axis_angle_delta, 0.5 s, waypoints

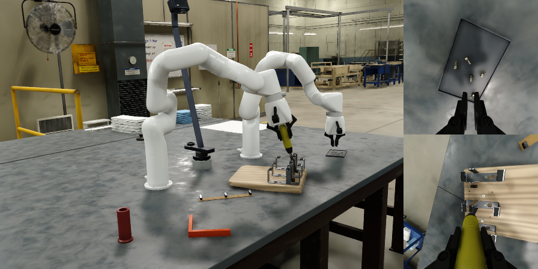R 465 56 220, 25 12 -96, -87 -41 -28, 33. L 375 693 58, 1 0 -100, -75 -66 -1, 11. Camera 1361 -1286 538, -71 68 -19, 69 72 -4

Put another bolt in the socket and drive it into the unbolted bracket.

right position: 0.1 -0.2 -0.3; rotation: 0.38 -0.90 -0.20 0.1; gripper: 0.0
left position: 0.3 -0.3 -0.5; rotation: 0.11 -0.11 -0.99 0.2
